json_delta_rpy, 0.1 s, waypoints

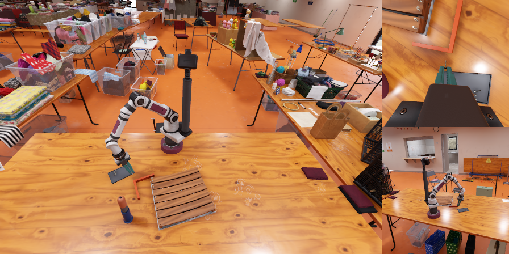R 368 19 55, -17 24 -96, 93 -29 -24, 6. Camera 667 728 979, -61 -50 -62, -66 75 5

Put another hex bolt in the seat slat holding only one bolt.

{"arm": {"position": {"x": 3.4, "y": 56.5, "z": 0.0}, "rotation": {"roll": 1.1, "pitch": 16.5, "yaw": -29.0}, "grip": 0.00}}
